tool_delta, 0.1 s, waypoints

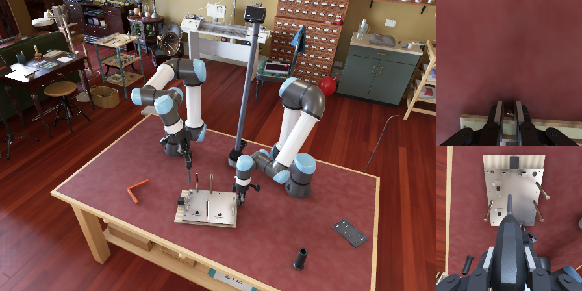R -125 868 1056, 33 94 -4, 9 1 100, 32. L 147 1222 1097, 0 100 0, -2 0 -100, 13. Camera 1252, 1 61 79, 100 -2 0

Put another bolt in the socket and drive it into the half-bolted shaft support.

R500500499500498500490 L500500502
